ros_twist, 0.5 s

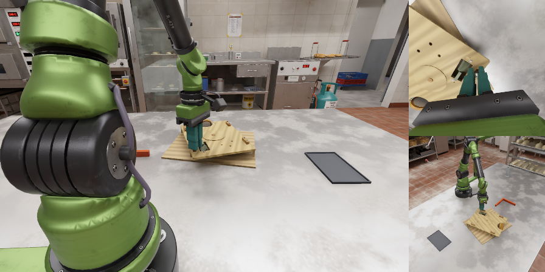R 314 -108 60, 0 0 -100, -84 54 0, 11. Camera -174 -122 314, 90 -2 -43, -3 -100 -1

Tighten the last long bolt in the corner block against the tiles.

twist: {linear: {x: 0.008, y: -0.004, z: 0.001}, angular: {x: 0.00, y: 0.00, z: 1.45}}
gripper: {position: 0.011}
